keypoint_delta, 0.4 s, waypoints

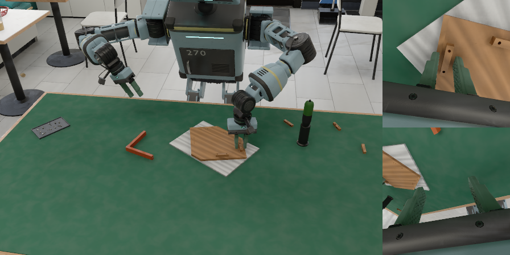R -272 828 1406, 47 88 -9, -65 42 64, 68. L 167 963 1201, -1 100 0, -100 -1 -3, 23. Base. Camera 1752, -2 59 81, 100 4 0

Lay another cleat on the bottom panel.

L502487501500500500500500499 B500500500
